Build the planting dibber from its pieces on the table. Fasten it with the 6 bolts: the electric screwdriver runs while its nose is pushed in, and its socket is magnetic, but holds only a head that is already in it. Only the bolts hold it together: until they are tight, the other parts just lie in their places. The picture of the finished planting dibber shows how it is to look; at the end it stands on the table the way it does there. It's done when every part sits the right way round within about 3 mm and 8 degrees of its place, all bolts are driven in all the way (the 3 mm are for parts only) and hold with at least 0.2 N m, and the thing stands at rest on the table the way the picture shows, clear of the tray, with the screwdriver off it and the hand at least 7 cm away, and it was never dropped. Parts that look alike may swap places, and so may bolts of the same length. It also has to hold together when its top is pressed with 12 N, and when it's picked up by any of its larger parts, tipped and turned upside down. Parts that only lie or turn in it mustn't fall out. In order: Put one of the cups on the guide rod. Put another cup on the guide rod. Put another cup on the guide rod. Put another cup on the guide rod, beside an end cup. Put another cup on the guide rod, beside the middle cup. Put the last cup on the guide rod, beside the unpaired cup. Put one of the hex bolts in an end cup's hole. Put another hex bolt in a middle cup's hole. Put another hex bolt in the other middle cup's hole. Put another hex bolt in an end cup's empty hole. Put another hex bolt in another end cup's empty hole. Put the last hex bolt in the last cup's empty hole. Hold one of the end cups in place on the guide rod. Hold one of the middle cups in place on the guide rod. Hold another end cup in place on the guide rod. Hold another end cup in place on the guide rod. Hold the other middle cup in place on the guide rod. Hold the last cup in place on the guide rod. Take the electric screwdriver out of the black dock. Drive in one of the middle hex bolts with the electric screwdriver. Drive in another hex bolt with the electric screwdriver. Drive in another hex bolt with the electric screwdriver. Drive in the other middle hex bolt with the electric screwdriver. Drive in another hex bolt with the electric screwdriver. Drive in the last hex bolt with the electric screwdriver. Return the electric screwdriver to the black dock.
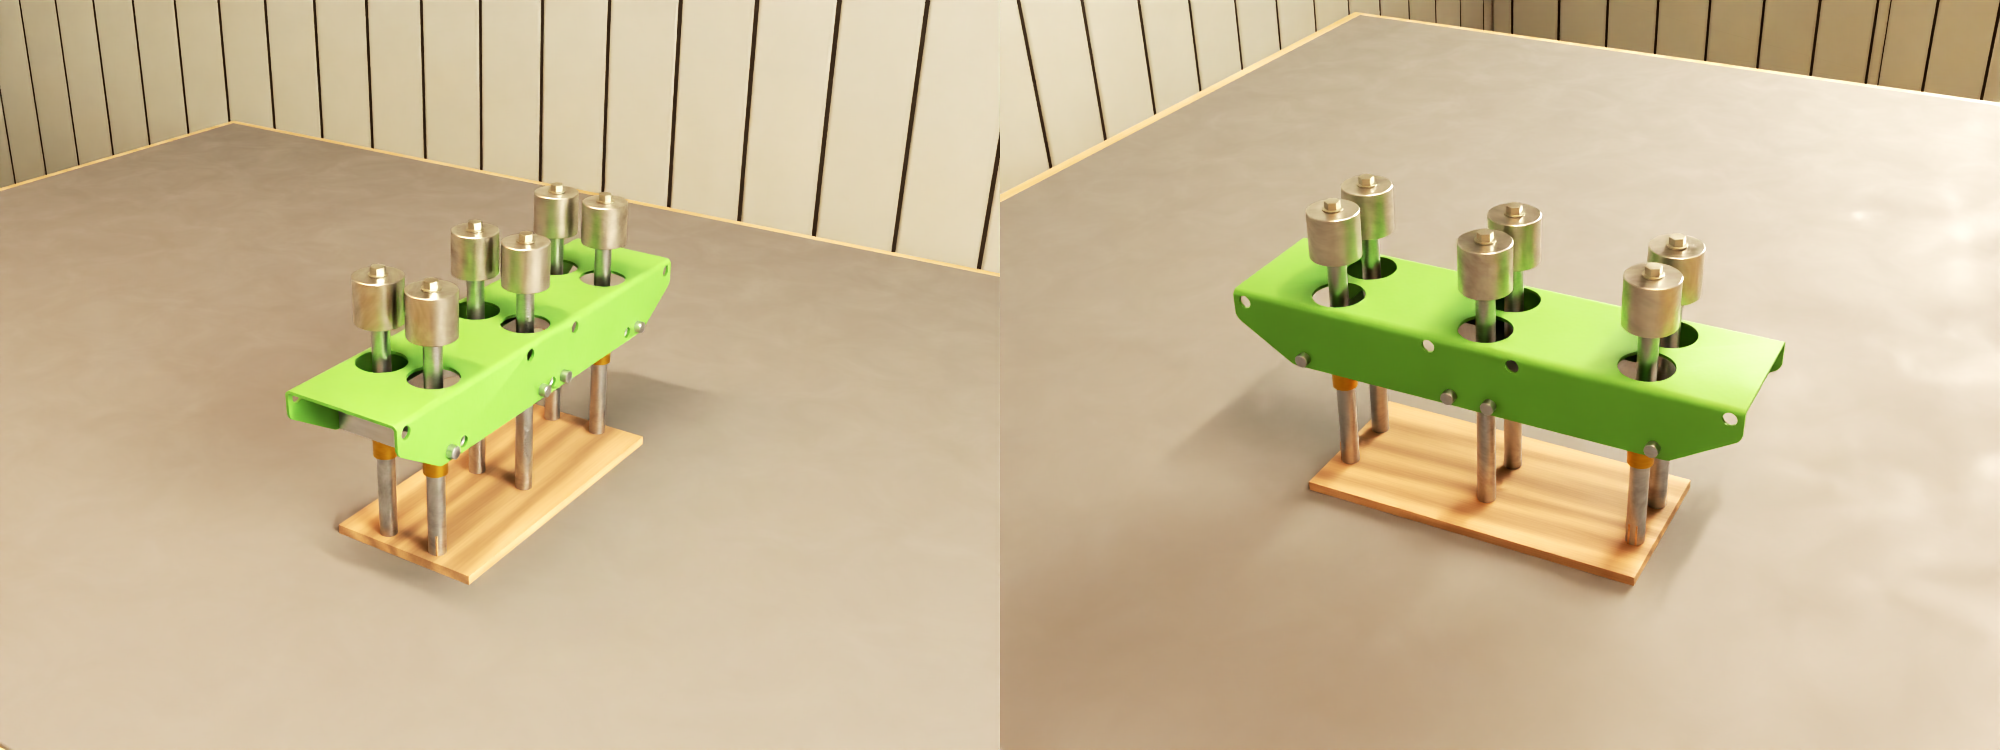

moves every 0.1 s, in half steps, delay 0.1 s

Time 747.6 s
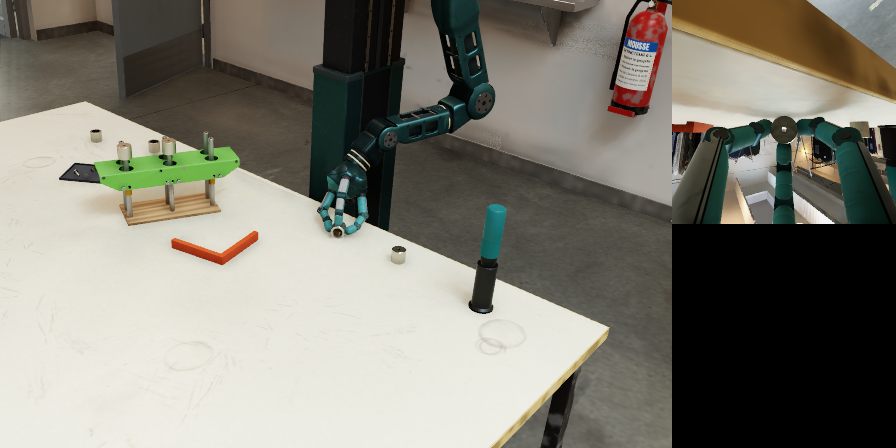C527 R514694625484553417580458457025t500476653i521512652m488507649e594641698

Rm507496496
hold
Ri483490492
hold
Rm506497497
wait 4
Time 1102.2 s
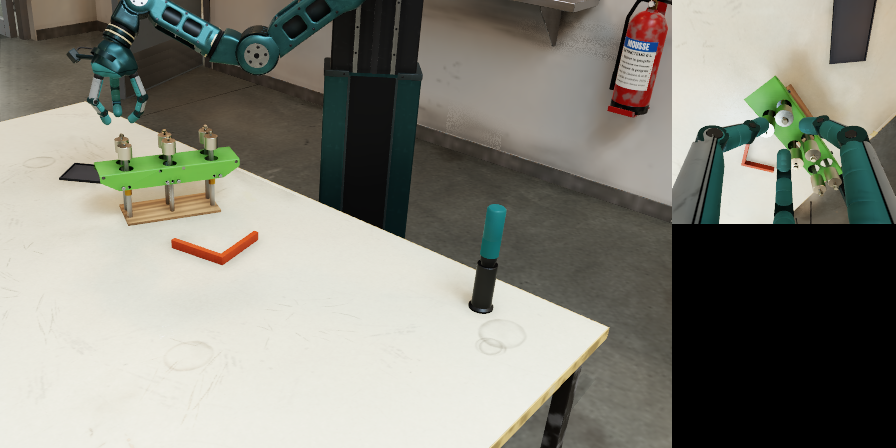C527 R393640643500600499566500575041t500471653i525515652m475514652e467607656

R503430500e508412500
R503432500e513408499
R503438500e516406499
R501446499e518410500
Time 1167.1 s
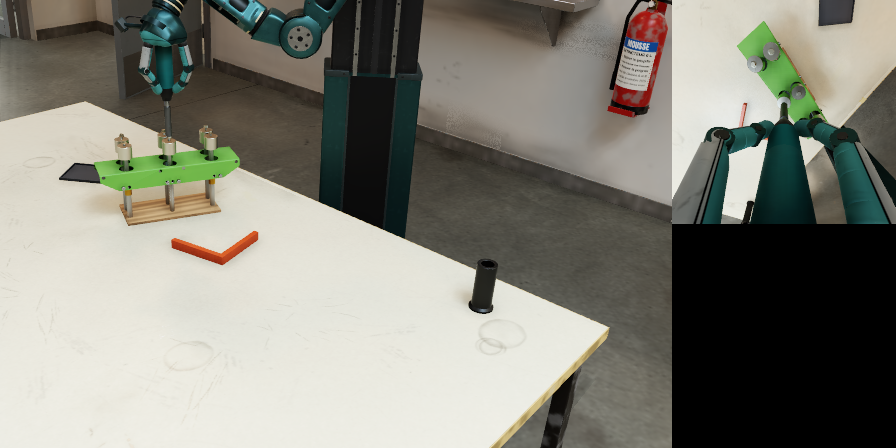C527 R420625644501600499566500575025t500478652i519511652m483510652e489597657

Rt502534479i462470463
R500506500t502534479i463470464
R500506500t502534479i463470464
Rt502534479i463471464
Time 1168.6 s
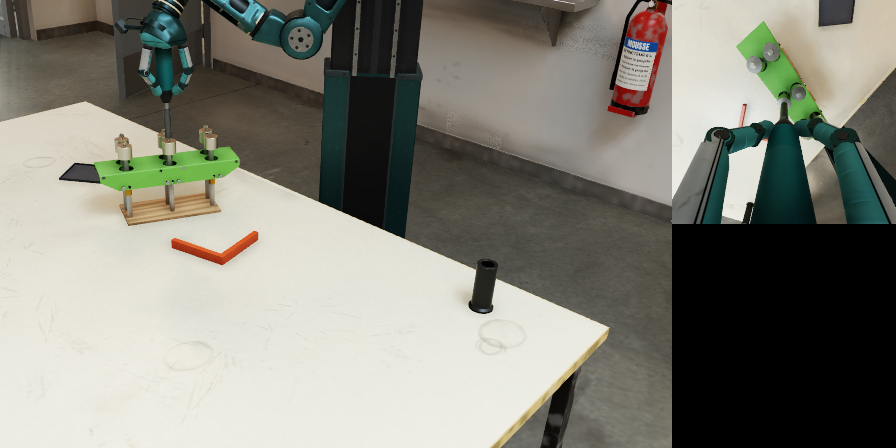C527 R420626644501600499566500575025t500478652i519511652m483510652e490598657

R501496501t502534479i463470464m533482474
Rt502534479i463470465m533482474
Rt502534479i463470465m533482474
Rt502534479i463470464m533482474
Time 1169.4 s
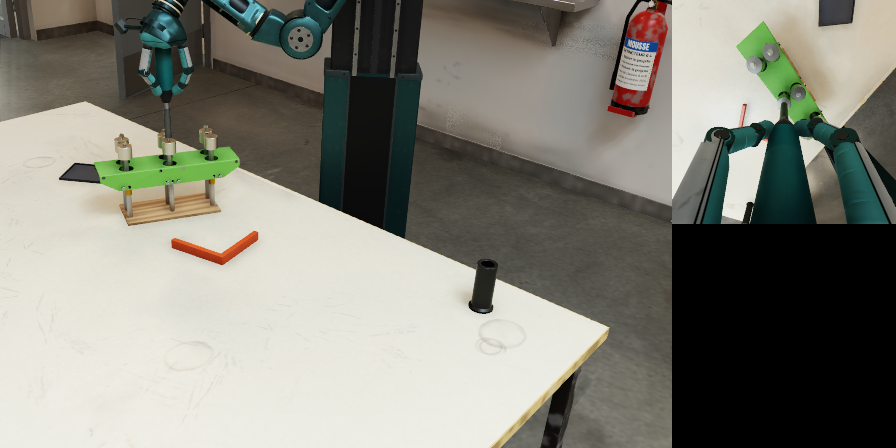C527 R419626644501600499566500575025t500478652i519511652m483510652e490598657

R503496500t502534479i463470465m533482474
Rt502534479i463470465m533482474
Rt502534479i463470464m533482474
R504498502t502534479i463470464m533482474
R503498503t502534479i463470464m533482474
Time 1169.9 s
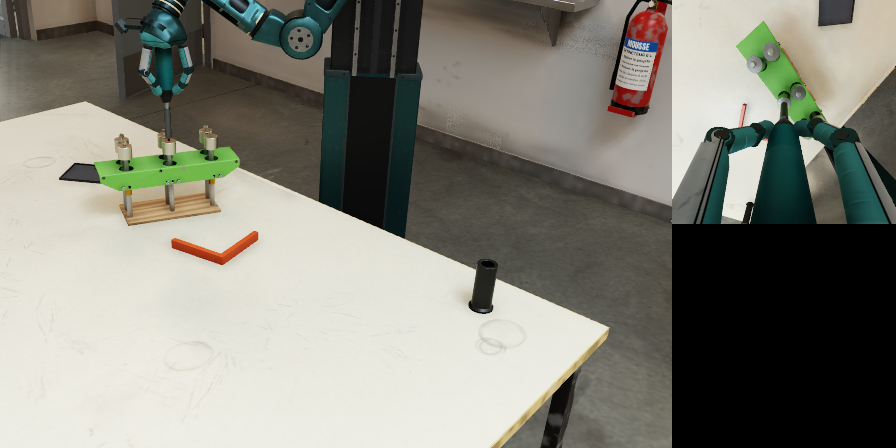C527 R420625644501600499566500575025t500478652i519511652m483510652e490598657

R500498503t502534479i463470464m533482474
Rt502534479i463470464m533482474
R500500500t502534479i463470464m533482474
R499500499t502534479i463470464m533482474
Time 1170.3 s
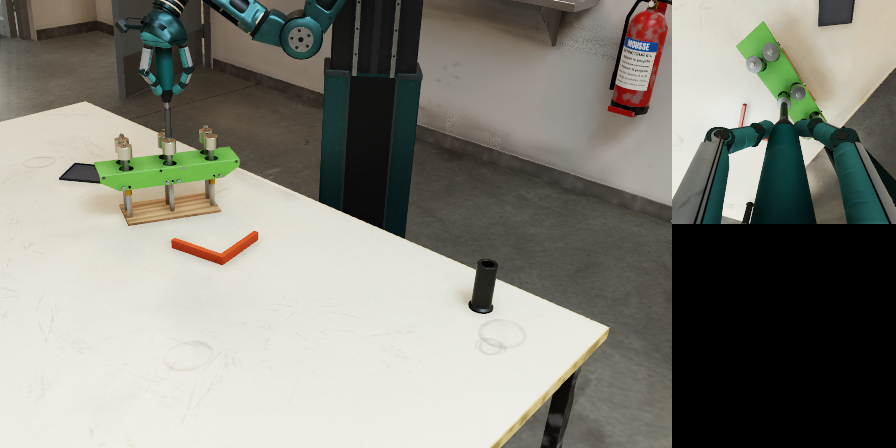C527 R420625644501600499566500575025t500478652i519511652m483510652e490598657

Rt502534479i463470464m533482474
R501500499t502534479i463470464m533482474
Rt502534479i463470464m532482474
Rt502534479i464470464m532482474
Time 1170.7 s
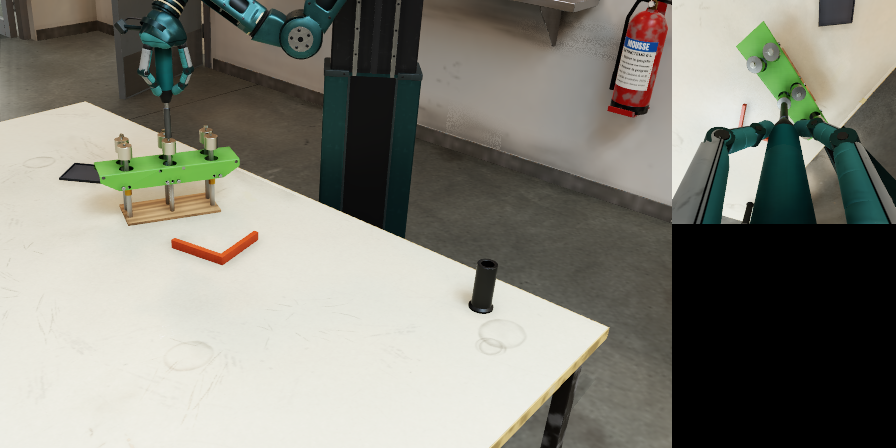C527 R420626644501600499566500575025t500478652i519511652m483510652e490598657

Rt502534479i464470464m532482474
Rt502534479i463470464
Rt502534479i463470464
R500502500t502534479i463470464
R500504500t502534479i464470464
R501506499t502534479i463470465
R503508500t502534479i463470464m532482475
Rt502534479i463470464m532482475
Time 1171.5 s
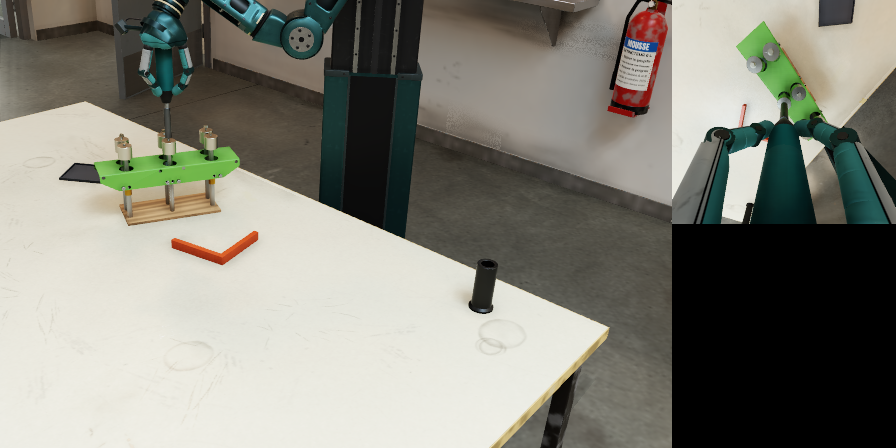C527 R420626644500600499566500575025t500478652i519511652m483510651e490598657

R500506500t502534479i463470464m532482475
R500506500t502534479i463470464m532482475
R500508500t502534479i463470464m532482475
Rt502534479i463470464m532482475
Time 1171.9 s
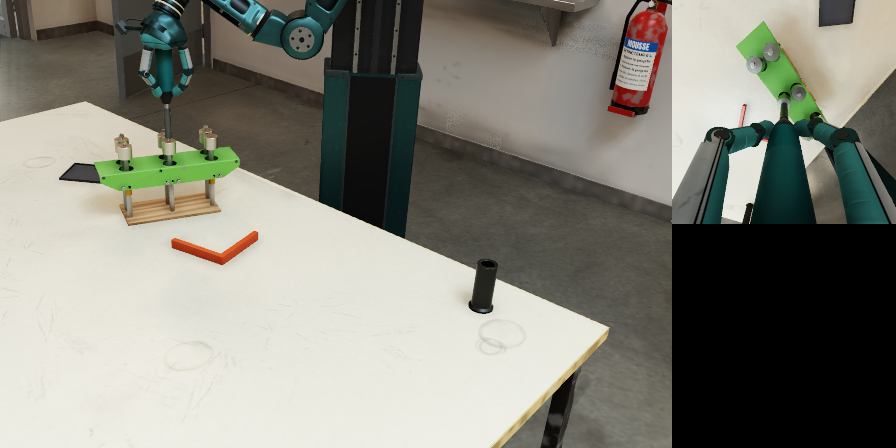C527 R420626644500600499566500575025t500478652i519511652m483510652e490598657

Rt502534479i463470464m532482475
Rt502534479i463470464m532482475
R500508500t502534479i463469464m532482475
Rt502534479i463469464m532482475
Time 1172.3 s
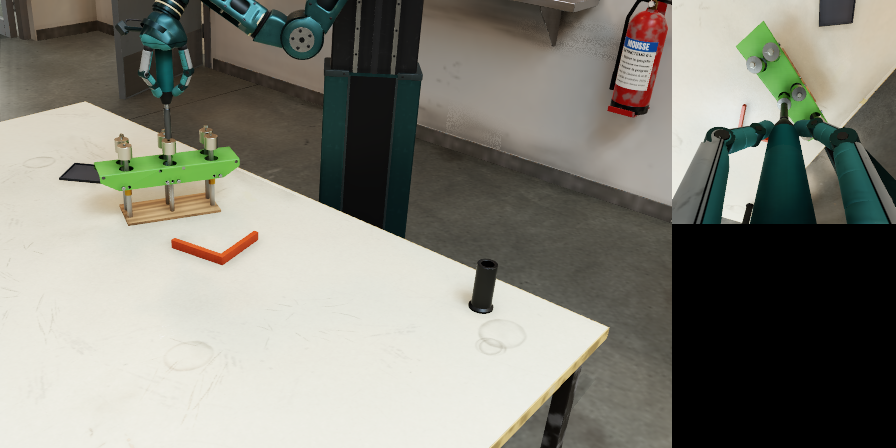C527 R420626644500600499566500575025t500478652i519511652m483510652e490598657

Rt502534479i464469464m532482475
R500508500t502534479i464469464m532482475
Rt502534479i463469464m532482475
R500508500t502534479i463469464m532482475
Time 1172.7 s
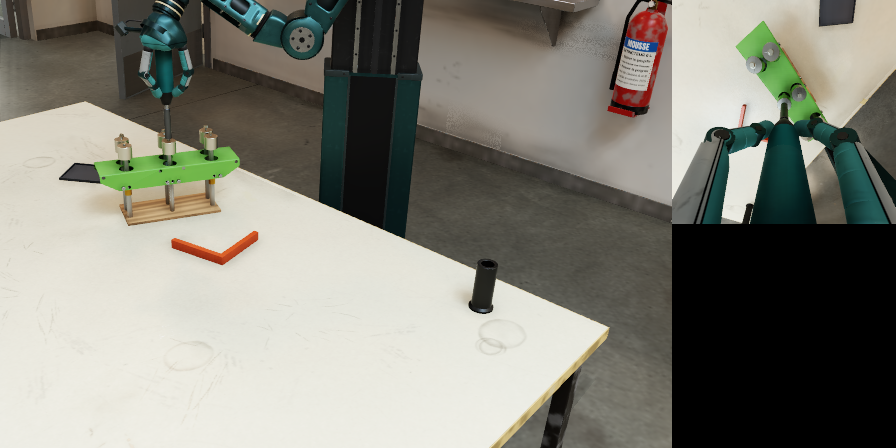C527 R420627644500600499566500575025t500478652i519511652m483510652e490598657

Rt502534479i463469464m532482475
R500508500t502534479i464469464m532482475
Rt502534479i464469464m532482475
R500508500t502534479i464469464m532482475
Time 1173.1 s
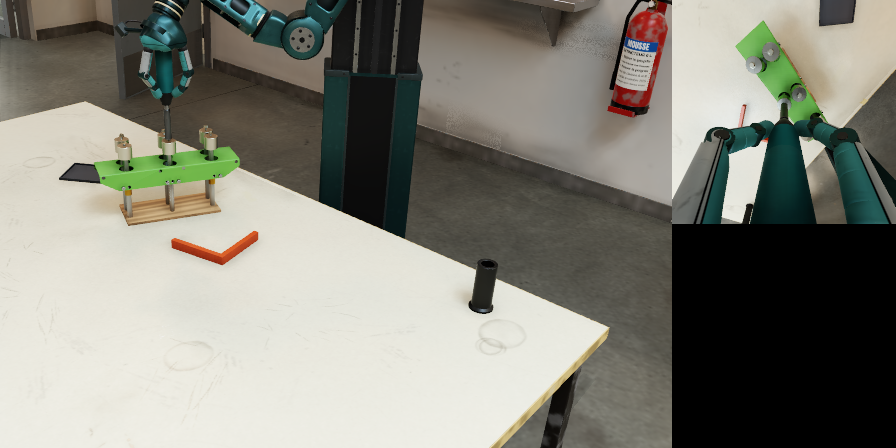C527 R420627644501600499566500575025t500478652i519511652m483510652e490598657

Rt502534479i463469464m532483475
Rt502534479i463469464
R500508500t502534479i464469464
Rt502534479i464469464m532483475
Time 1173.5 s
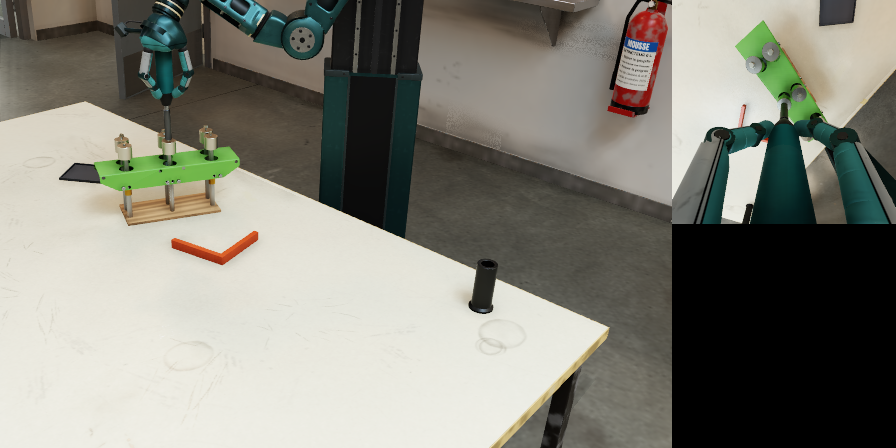C527 R419627644501600499566500575025t500478652i519511652m483510652e490598657

R500508500t502534479i464469464m532483475
R501510501t502534479i463469464m532483475
Rt502534479i464469464m532483475
Rt502534479i463469463m532483475
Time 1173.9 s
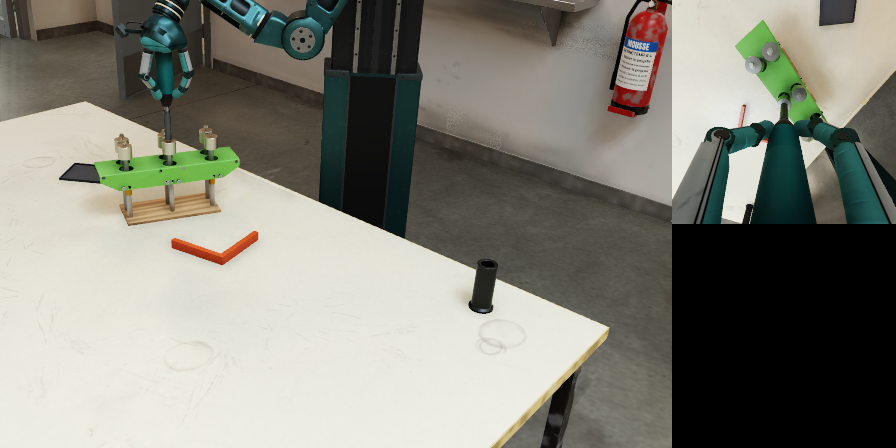C527 R420628644500600499566500575025t500478652i519511652m483510652e491598657

R500508500t502534479i463469463m532483475
Rt502534480i464469464m532483476
R500508500501500499500t502534479i464469464m532483475
Rt502534480i464469464m532483476
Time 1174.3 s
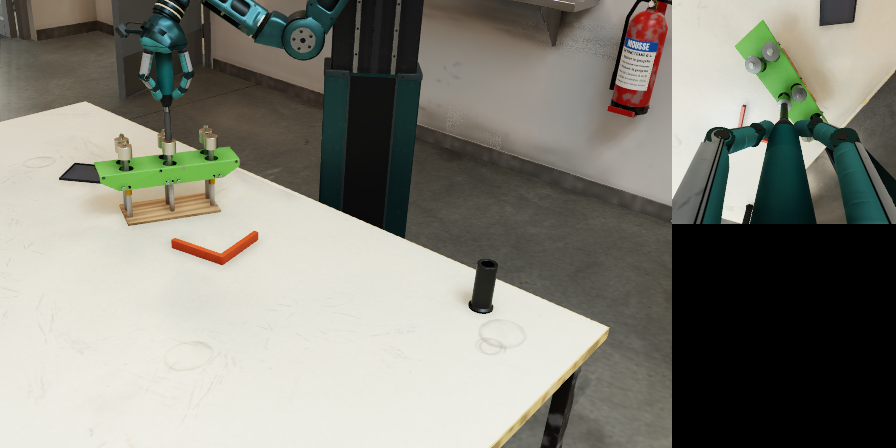C527 R420628644500600499566500575025t500478652i519511652m483510652e491598657

Rt502533480i463469463m532483475
R500510503t502534480i464469464m531483476
Rt502534479i464469464m531483475
Rt502534480i463469464m531483476
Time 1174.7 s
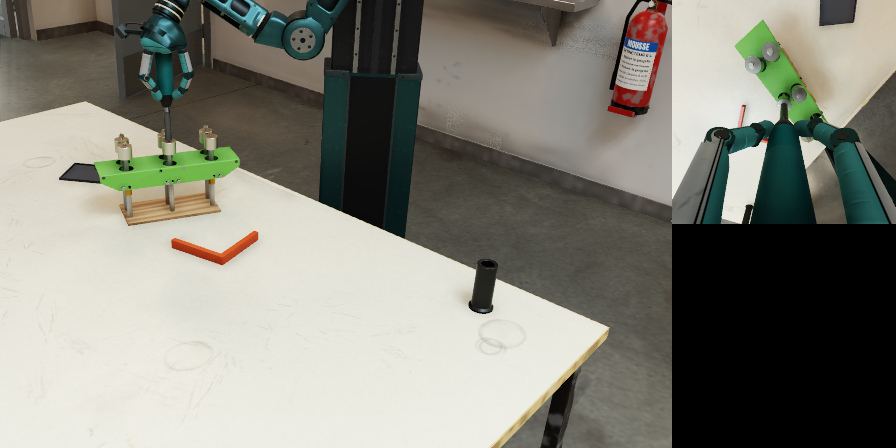C527 R420628644500600499566500575025t500478652i519511652m483510652e491598657

Rt502533480i463469463m531483476
Rt502533480i463469464m531483476
R500508500t502534480i464469464m531483476
Rt502534480i464469464m531483476
Rt502534480i464469464m531483476
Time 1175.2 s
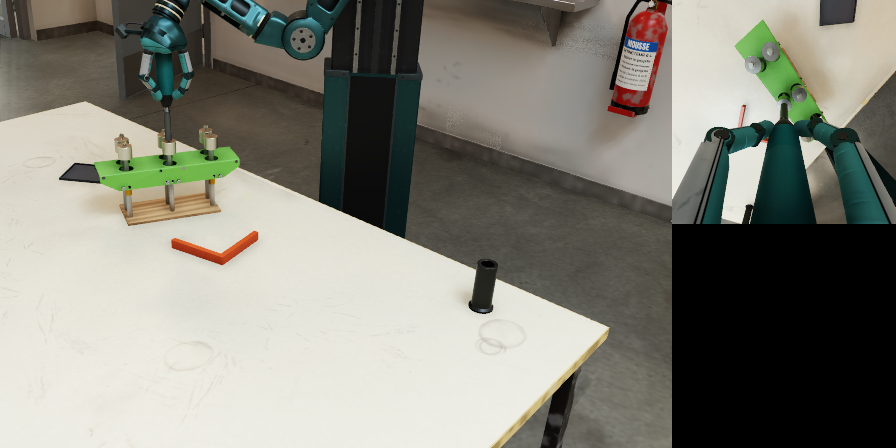C527 R420628644500600499566500575025t500478652i519511652m483510652e491598657

Rt502534480i464469464m531483476
Rt502534480i464469464m531483476
Rt502534480i464469464m531483476
Rt502534480i464469464m531483476
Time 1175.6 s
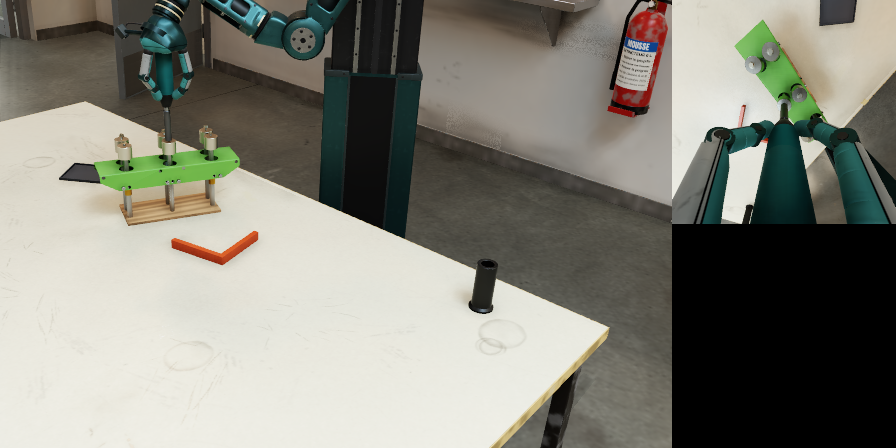C527 R420628644500600499566500575025t500478652i519511652m483510652e491598657

Rt502534480i464469464m531483476
Rt502533480i464469464m531483476
Rt502533480i464469464m531483476
Rt502534480i464469464m531483476
Rt502534479i464469463m531483476
Rt502534479i464469463m531483476
Rt502533480i464469464m531483476
Rt502533480i464469464m531483476
Rt502534480i464469464m531483476
Rt502534479i464469463m531483476
Rt502534479i464469463m531483476
Rt502533480i464469464m531483476
Rt502533480i464469464m531483476
Rt502534480i464469464m531483476
Rt502534479i464468463m531483476
Rt502534479i464468463m531483476
Rt502533480i464469464m531483476
Rt502533480i464469464m531483476
Rt502534480i464468464m531483476
Rt502534479i464468463m531483476
Rt502534480i464468464m531483477
Rt502533480i464468464m531483476
Rt502533480i464468464m531483476
Rt502534480i464468464m531483477
Rt502534479i464468463m531483476
Rt502534480i464468464m531483477
Rt502533480i464468464m531483476
R501498501t502533480i464468464m531483476
R501476501t502534480i464468464m531483477
R493460498t502534480i464468464m531483477
R475452490t502533480i464468464m531483476
R452460479501500501500t502534479i464468464m531483476
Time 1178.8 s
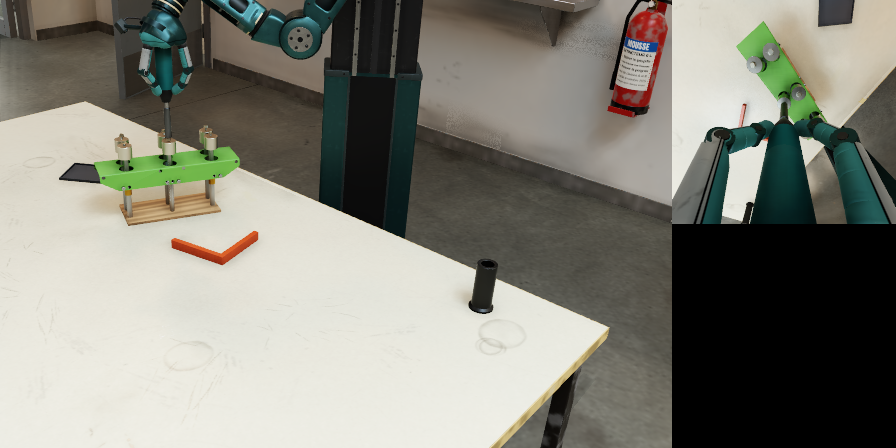C527 R419624643501600500566500575025t500478652i519511652m483510652e489597657

R428476470t502534479i464468464m531483476
R416490463t502534479i464468464m531483476
R423500467t502534480i464468464m531483477
R443508475t502534480i464468464m531483477
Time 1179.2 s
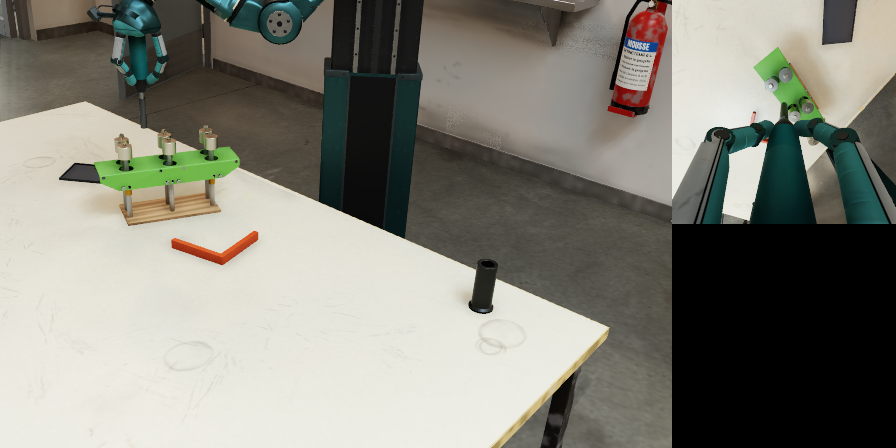C527 R405619638501600500566499575025t500478652i519511652m483510652e476588654

R471516488t502534480i465468464m531483477
R492516497t502534480i465468464m531483477
Rt502534479i465468464m531483476
R501500499t502534479i465468464m531483476
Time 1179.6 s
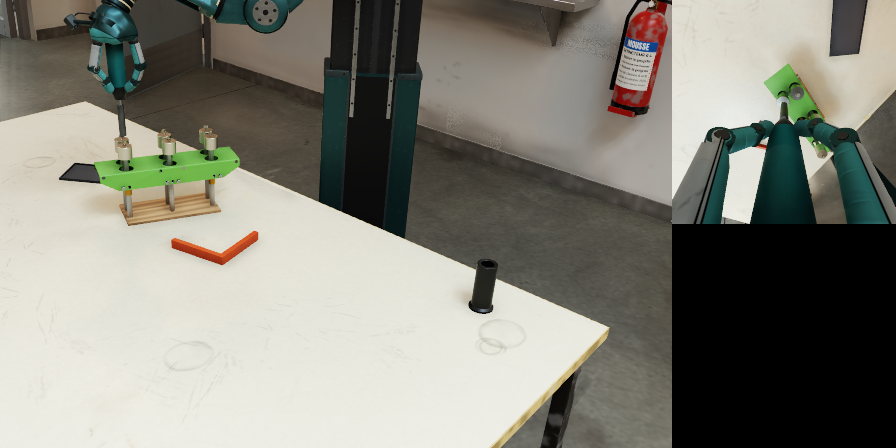C527 R397622634501600500566499575025t500478652i519511652m483510652e471583652

Rt502534480i465468464m531484477
Rt502534480i465468464m531484477
Rt502534480i465468464m531484477
Rt502534480i465468464m531484477
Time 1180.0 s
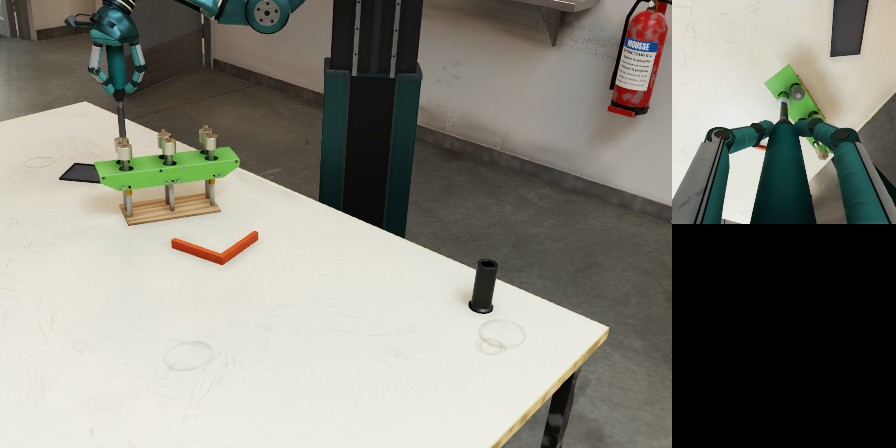C527 R397623634501600500566499575025t500478652i519511652m483510652e472584652

Rt502534479i465468464m531484477
Rt502534479i465468464m531484477
Rt502534480i465468464m531484477
Rt502534480i465468464m531484477
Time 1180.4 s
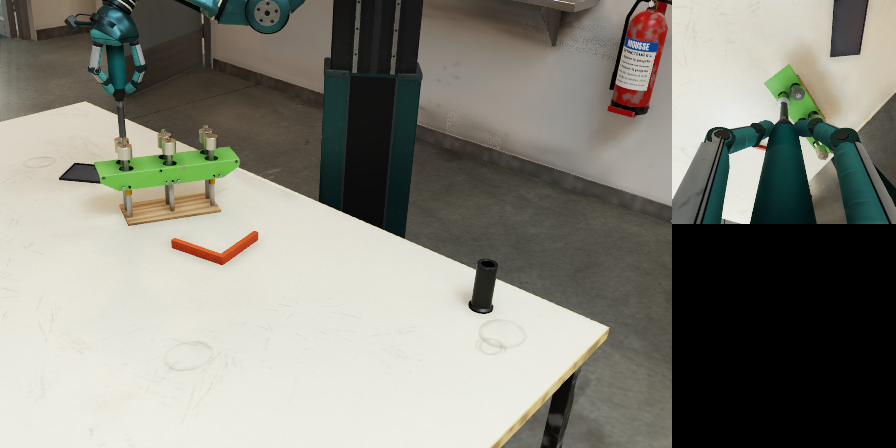C527 R397623634500600500566500575025t500478652i519511652m483510652e472584652

Rt502534480i465468464m531484477
Rt502534479i465468464m531484477
Rt502534479i465468464m531484477
Rt502534480i465468464m531484477
Rt502534480i465468464m531484477
R501498499t502534480i465468464m531484477
R504502496t502534479i465468464m531484477
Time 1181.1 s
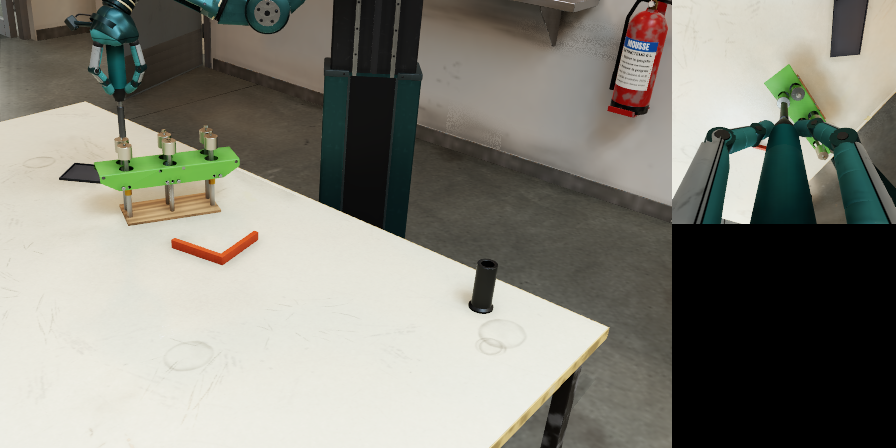C527 R397623634500600500566500575025t500478652i519511652m483510652e472584652

R506504495t502534479i465468464m531484477
R504504496t502534479i465468464m531484477
R501502499t502534480i465468464m531484477
R501502501t502534480i465468464m531484477
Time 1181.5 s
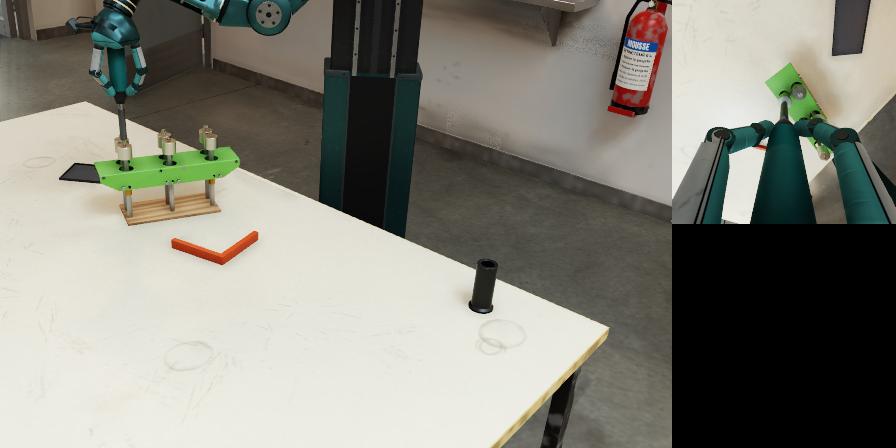C527 R398624633500600500566500575025t500478652i519511652m483510652e473585652

R500502500t502534480i465468464m531484477
R500502500t502534479i465468464m531484477
Rt502534479i465468464m531484477
R501500501t502534479i465468464m531484477
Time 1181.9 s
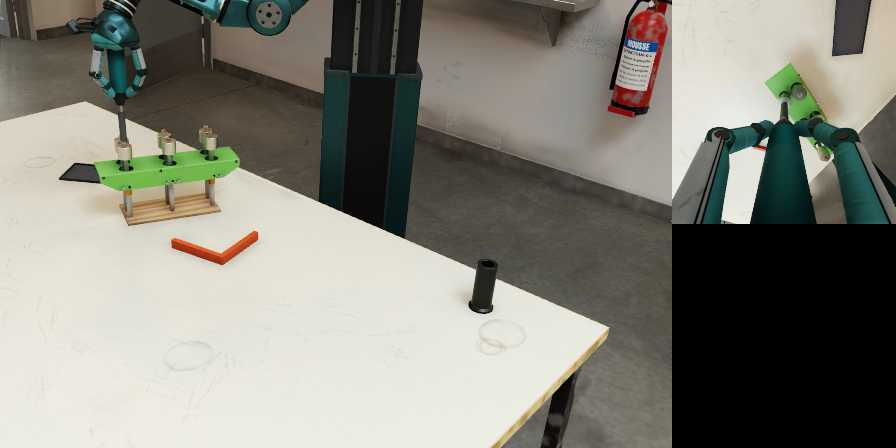C527 R398625633500600500566500575025t500478652i519511652m483510652e473585652

R503502503t502533480i465468464m531484477
Rt502533480i465468464m531484477
R503502503t502534479i465468464m531484477
Rt502534479i465468464m531484477
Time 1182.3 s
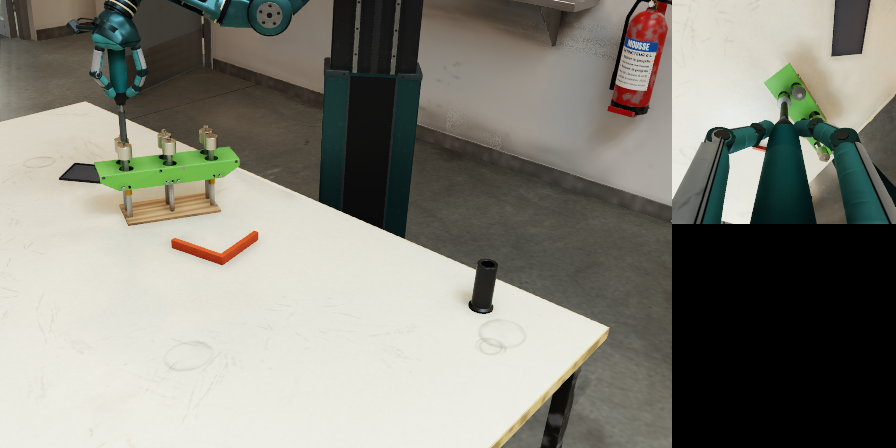C527 R398625634500600500566500575025t500478652i519511652m483510652e473585652

Rt502533480i465468464m531484477
R500504500t502533480i465468464m531484477
R500506500t502533480i465468464m531484477
R501508499t502534479i465468464m531484477
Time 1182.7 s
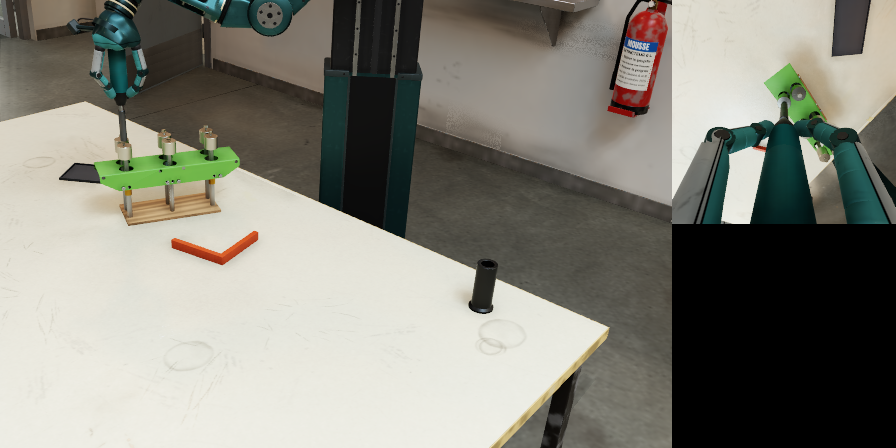C527 R398625634500600500566500575025t500478652i519511652m483510652e473585652

R501508499t502534479i465468464m531484477
R500508500t502534479i465468464m531484477
R501508499t502534480i465468464m531484477
Rt502533480i465468464m531484477
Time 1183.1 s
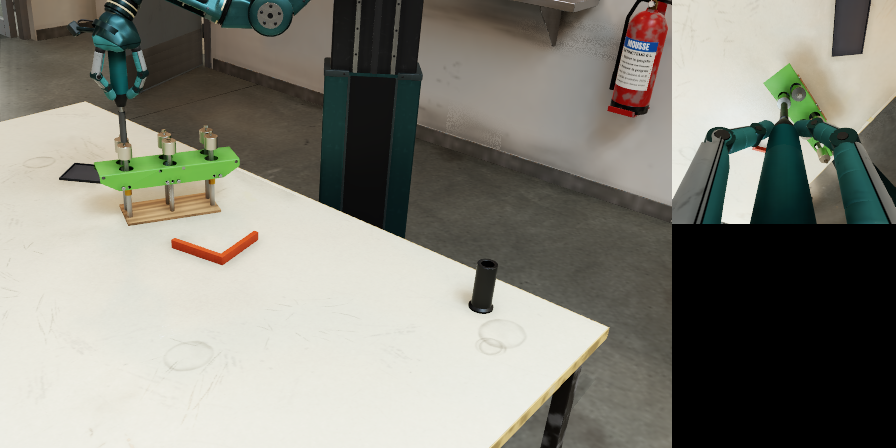C527 R398626634500600500566500575025t500478652i519511652m483510652e473585652

Rt502534480i465468464m531484477
R500500500t502534479i465468464m531484477
R500500500t502534479i465468464m531484477
R500500500t502533480i465468464m531484477
Rt502533480i465468464m531484477
Rt502534479i465468464m531484477
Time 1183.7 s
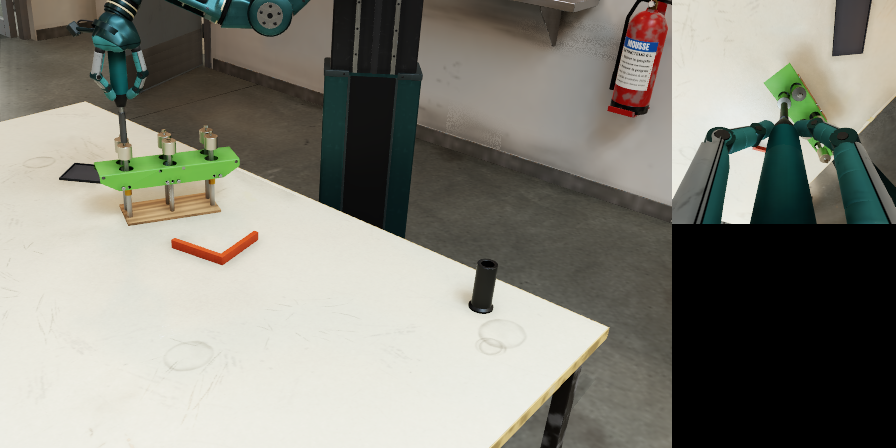C527 R398626634500600500566500575025t500478652i519511652m483510652e473585652

Rt502534479i465468464m531484477
Rt502534480i465468464m531484477
Rt502533480i465468464m531484477
R500504500t502533480i465468464m531484477
R500506500t502534479i465468464m531484477
R500508500t502534479i465468464m531484477
R500510500t502534479i465468464m531484477
Rt502533480i465468464m531484477
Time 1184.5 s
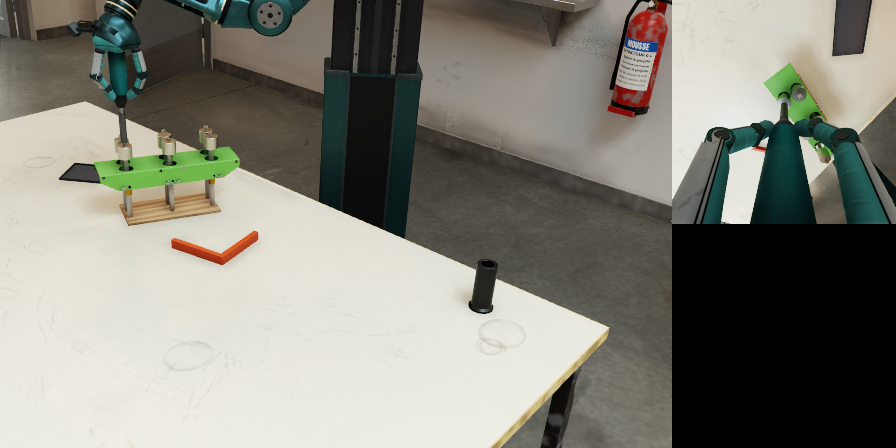C527 R398626634500600500566500575025t500478652i519511652m483510652e473585652

Rt502533480i465468464m531484477
R501508499t502534479i465468464m531484477
Rt502534479i465468464m531484477
Rt502534479i465468464m531484477
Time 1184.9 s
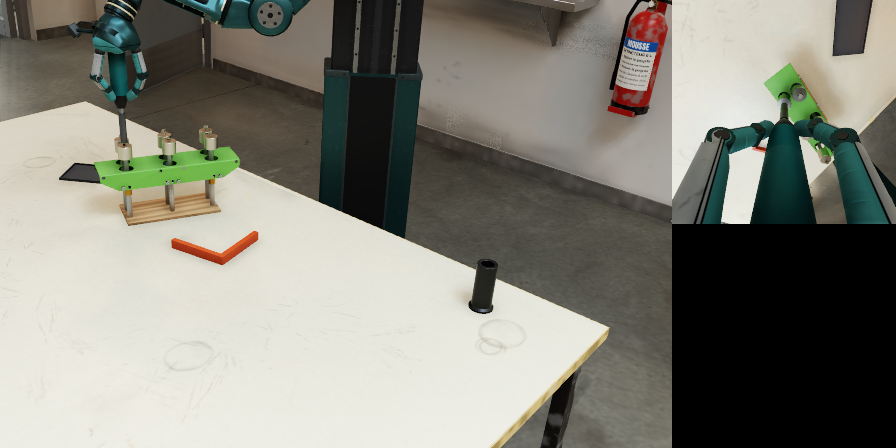C527 R398626634500600500566500575025t500478652i519511652m483510652e473585652

R500508500t502534479i465468464m531484477
Rt502534480i465468464m531484477
Rt502533480i465468464m531484477
R500508500t502534479i465468464m531484477
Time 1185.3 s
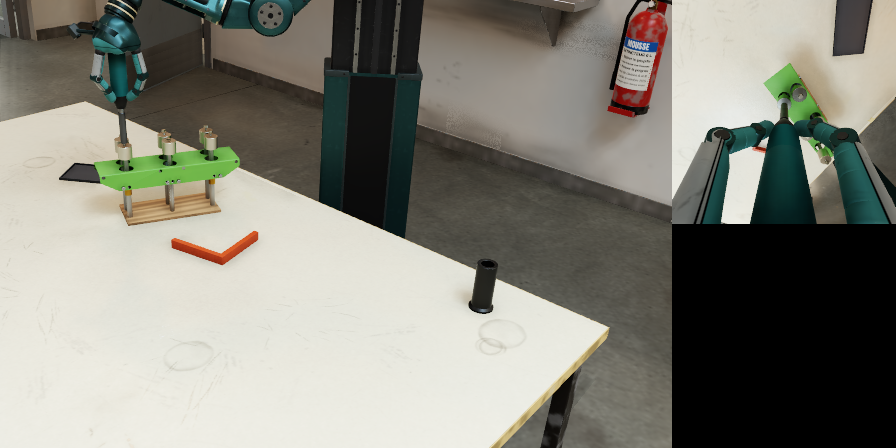C527 R398627634500600500566500575025t500478652i519511652m483510652e473585652

Rt502534479i465468464m531484477
R501508499t502534479i465468464m531484477
Rt502534480i465468465m531484477
R500508500t502534479i465468464m531484477
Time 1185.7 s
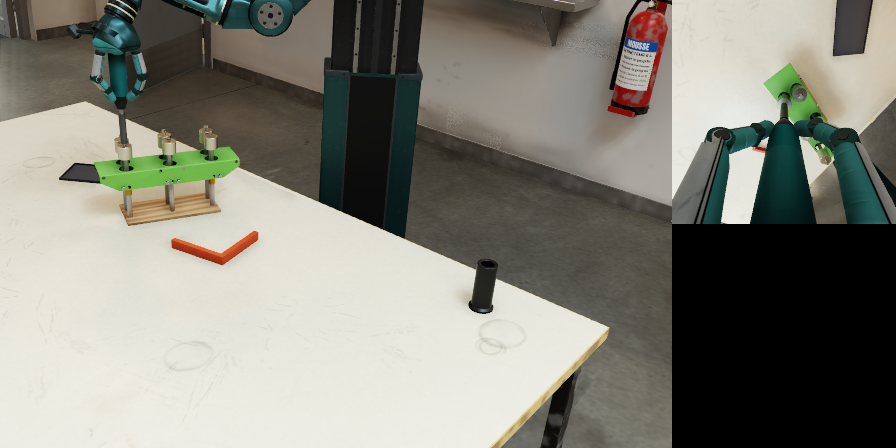C527 R398627634500600500566500575025t500478652i519511652m483510652e473585652

R500508500t502534479i465468464m531484477
Rt502534479i465468464m531484477
R500508500t502534480i465468465m531484477
Rt502534480i465468465m531484477
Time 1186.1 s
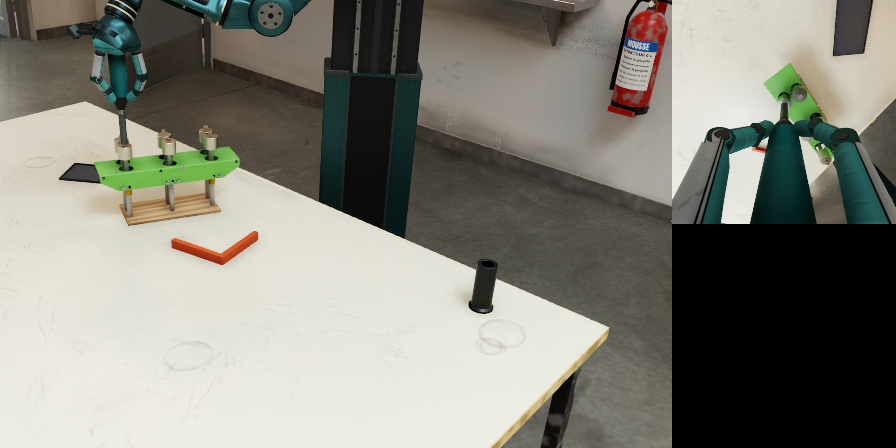C527 R398627634500600500566500575025t500478652i519511652m483510652e473585652

Rt502534479i465468464m531484477
Rt502534479i465468464m531484477
R500508500t502534479i465468464m531484477
Rt502533480i465468465m531484477
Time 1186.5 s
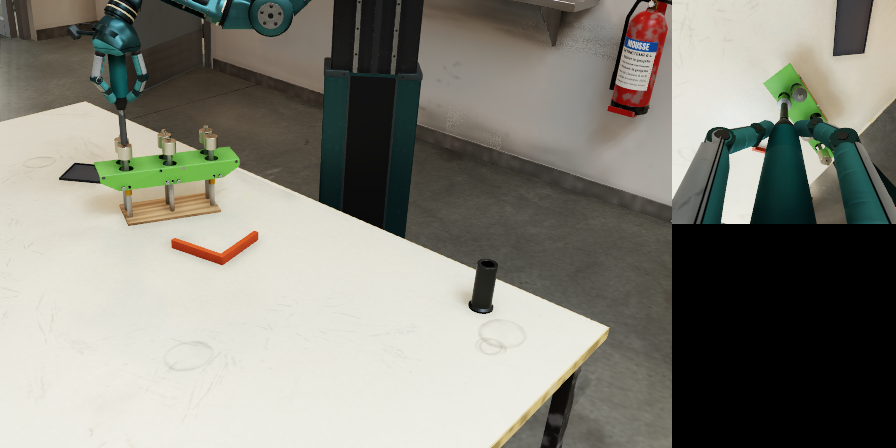C527 R398627634500600500566500575025t500478652i519511652m483510652e473585652

R501508499t502533480i465468465m531484477
R501510499t502534479i465468464m531484477
Rt502534479i465468464m531484477
Rt502534479i465468464m531484477
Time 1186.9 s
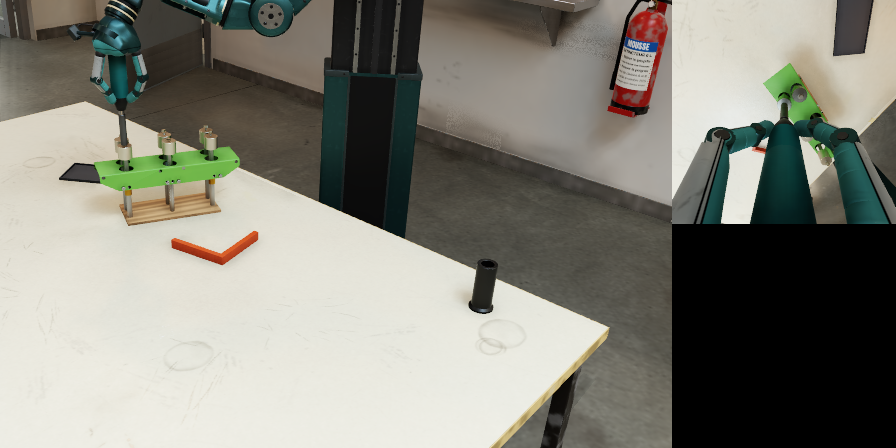C527 R398628634500600500566500575025t500478652i519511652m483510652e473585652

R500510500t502534480i465468465m531484477
Rt502534480i465468465m531484477
Rt502534479i465468464m531484477
Rt502533480i464467463m531484477
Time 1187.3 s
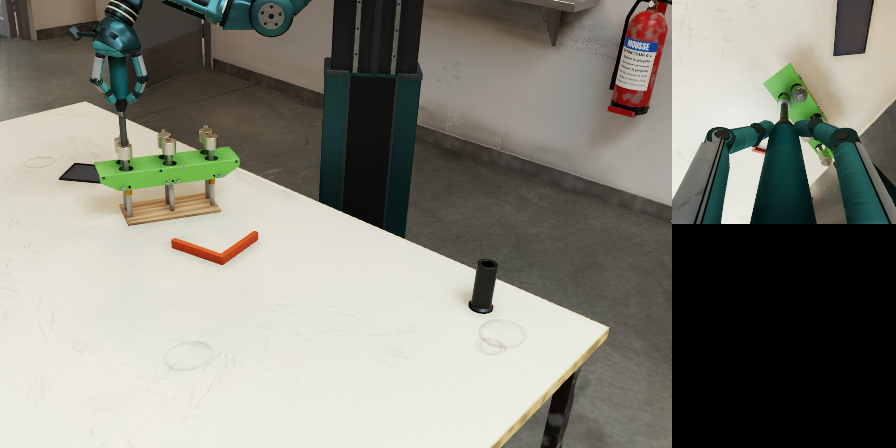C527 R398628634500600500566500575025t500478652i519511652m483510652e473585652

R500510500t502533480i465468464m531484477
Rt502533480i465468464m531484477
Rt502534479i465468464m531484476
Rt502534479i465468464m531484477
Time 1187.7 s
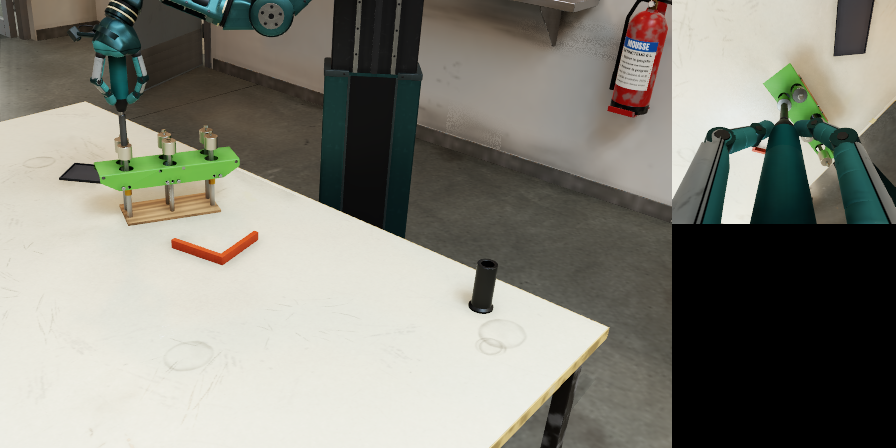C527 R398628634500600500566500575025t500478652i519511652m483510652e473585652

Rt502533480i465468465m531484477
Rt502533480i465468464m531484477
Rt502533480i465468464m531484477
Rt502534479i465468464m531484477
Rt502534479i465468464m531484476
Rt502533480i465468465m531484477
Rt502533480i465468464m531484477
Rt502533480i465468465m531484477
Rt502534479i465468464m531484477
Rt502534479i465468464m531484477
Rt502533480i465468465m531484477
Rt502533480i465468464m531484477
Rt502533480i465468465m531484477
Rt502534479i465468464m531484476
Rt502534479i465468464m531484477
Rt502533480i465468465m531484477
Rt502533480i465468464m531484477
Rt502533480i465468465m531484477
Rt502534479i465468464m531484476
Rt502534479i465468464m531484477
Rt502533480i465468465m531484477
Rt502533480i465468465m531484477
Rt502533480i465468465m531484477
Rt502534479i465467464m531484477
Rt502534479i465467464m531484477
Rt502533480i465468465m531484477
Rt502533480i465468465m531484477
Rt502533480i465468465m531484477
Rt502534479i465467464m531484477
Rt502534479i465467464m531484477
Rt502533480i465468465m531484477
Rt502533480i465468465m531484477
Rt502533480i465468465m531484477
Rt502534479i465467464m531484477
Rt502534479i465467464m531484477
Rt502533480i465468465m531484477
R501498499t502533480i465468465m531484477
R500478500500500500500t502533480i465468465m531484477
R495466507t502534480i465467465m531484477
R490458519t502533480i465467465m531484477
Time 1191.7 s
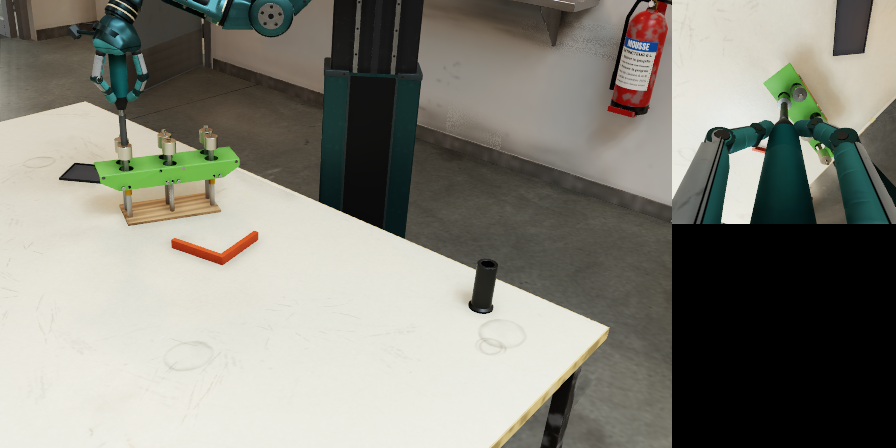C527 R398627634500600500566500575025t500478652i519511652m483510652e473585652

R487464533t502533479i465467464m531484476
R483480544t502534479i465467464m531484476
R484498539t502534479i465468464m531484476
R490512522t502533480i465468465m531484477
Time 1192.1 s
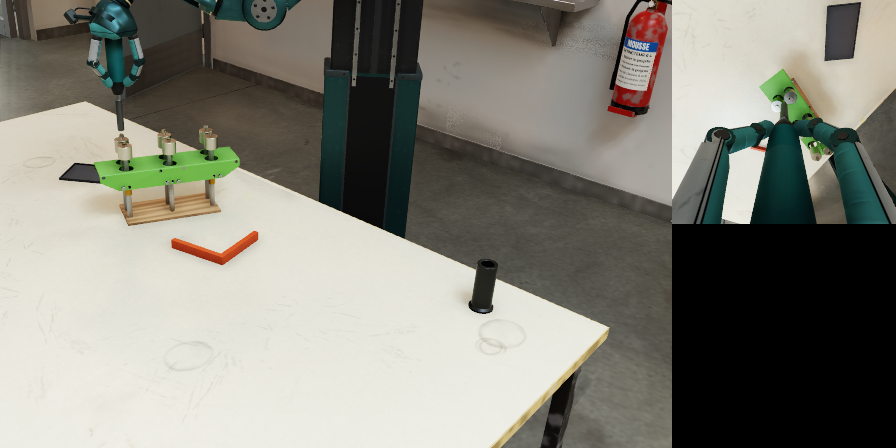C527 R395621640500600500566500575025t500478652i519511652m483510652e470582655

R497512505t502533480i465468465m531484477
Rt502534480i465467465m531484477
Rt502534479i465467464m531484476
R503498500t502534479i465467464m531484476
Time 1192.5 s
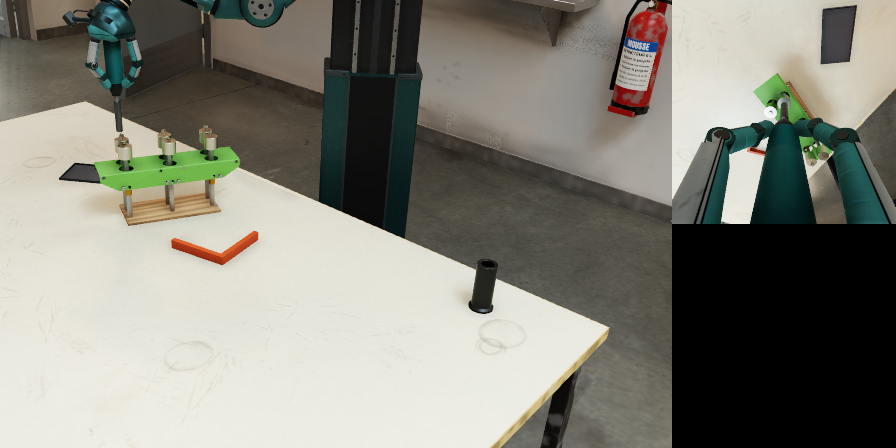C527 R394623643500600500566500575025t500478652i519511652m483510652e469582656

Rt502533480i465467465m531484477
Rt502533480i465468465m531484477
Rt502534480i465467465m531484477
Rt502534479i465467464m531484476
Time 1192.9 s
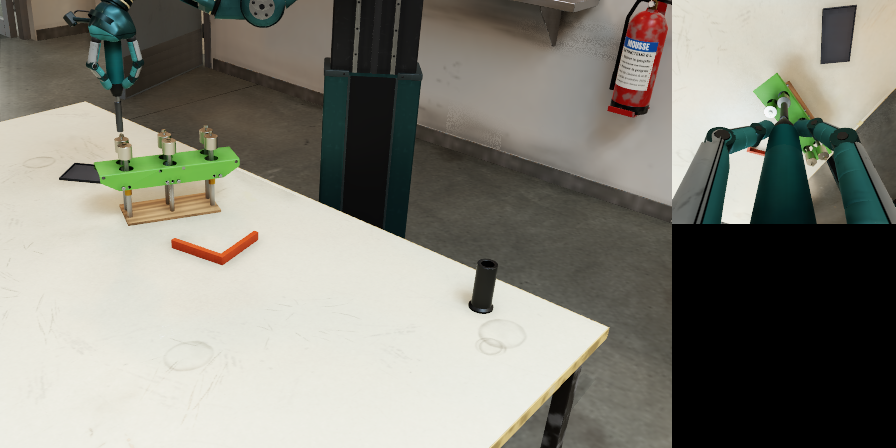C527 R394623643500600500566500575025t500478652i519511652m483510652e470582656

Rt502534479i465467464m531484476
Rt502533480i465467465m531484477
Rt502533480i465467465m531484477
Rt502534480i465467465m531484477
